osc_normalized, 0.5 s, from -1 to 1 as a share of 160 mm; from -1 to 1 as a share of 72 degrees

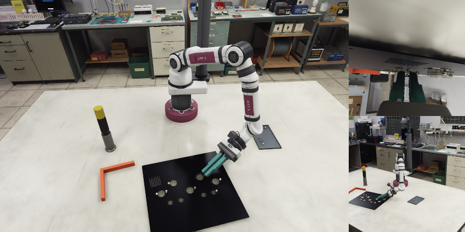R 402 76 27, 47 -76 -44, 85 53 1, 6. Camera 883 -28 675, -78 -1 -62, 2 100 -3

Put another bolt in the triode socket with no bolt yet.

[-0.001, -0.008, -0.008, 0.000, 0.000, 0.000, 1.00]
